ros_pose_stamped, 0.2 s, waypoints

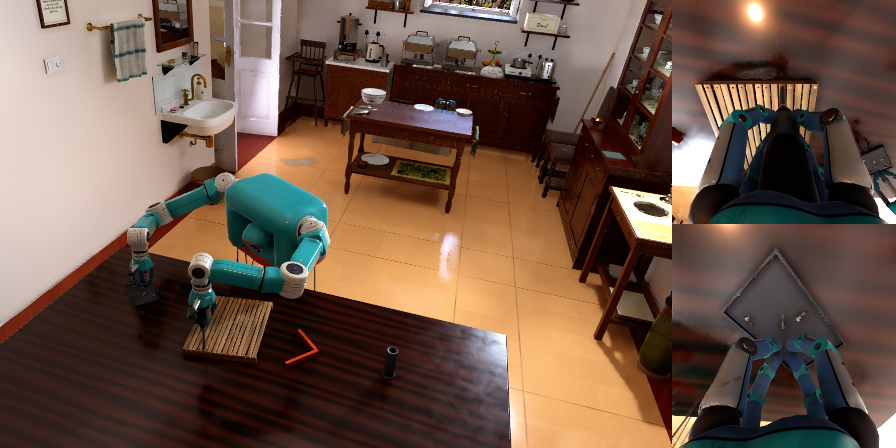R 518 -204 809, 0 1 -100, -17 -98 -1, 12, tips 0 -12 123, 12 0 123, 0 13 123, -12 0 123. L 543 250 927, 0 -3 -100, 99 -11 0, 22, tips 0 20 123, 19 0 122, 0 -16 122, -16 0 122. Base. Camera 1261 1415 2069, -66 -57 -49, -69 72 8
right_pose: {position: {x: 0.5176, y: -0.2039, z: 0.8085}, orientation: {x: -0.996, y: 0.087, z: 0.000, w: 0.003}}
right_gripper: {position: 0.0121}
right_thumb: {thumb_x: 0.0000, thumb_y: -0.0125, thumb_z: 0.1233}
right_index: {index_x: 0.0123, index_y: 0.0000, index_z: 0.1230}
right_middle: {middle_x: 0.0000, middle_y: 0.0130, middle_z: 0.1229}
right_ring: {ring_x: -0.0123, ring_y: 0.0000, ring_z: 0.1228}
left_pose: {position: {x: 0.5427, y: 0.2502, z: 0.9274}, orientation: {x: 0.744, y: 0.668, z: -0.010, w: 0.012}}
left_gripper: {position: 0.0222}
left_thumb: {thumb_x: 0.0000, thumb_y: 0.0197, thumb_z: 0.1226}
left_index: {index_x: 0.0191, index_y: 0.0000, index_z: 0.1223}
left_middle: {middle_x: 0.0000, middle_y: -0.0159, middle_z: 0.1217}
left_ring: {ring_x: -0.0158, ring_y: 0.0000, ring_z: 0.1219}
base: {forward: 0.0000, left: 0.0000, turn_left: 0.000}

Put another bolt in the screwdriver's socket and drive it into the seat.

right_pose: {position: {x: 0.5177, y: -0.2041, z: 0.8089}, orientation: {x: -0.996, y: 0.087, z: 0.000, w: 0.003}}
right_gripper: {position: 0.0122}
right_thumb: {thumb_x: 0.0000, thumb_y: -0.0126, thumb_z: 0.1233}
right_index: {index_x: 0.0126, index_y: 0.0000, index_z: 0.1228}
right_middle: {middle_x: 0.0000, middle_y: 0.0131, middle_z: 0.1229}
right_ring: {ring_x: -0.0124, ring_y: 0.0000, ring_z: 0.1228}
left_pose: {position: {x: 0.5431, y: 0.2496, z: 0.9273}, orientation: {x: 0.744, y: 0.668, z: -0.011, w: 0.013}}
left_gripper: {position: 0.0072}
left_thumb: {thumb_x: -0.0010, thumb_y: -0.0033, thumb_z: 0.1086}
left_index: {index_x: -0.0139, index_y: 0.0030, index_z: 0.0973}
left_middle: {middle_x: -0.0040, middle_y: 0.0111, middle_z: 0.1037}
left_ring: {ring_x: 0.0142, ring_y: 0.0030, ring_z: 0.0999}
base: {forward: -0.0001, left: 0.0000, turn_left: 0.000}
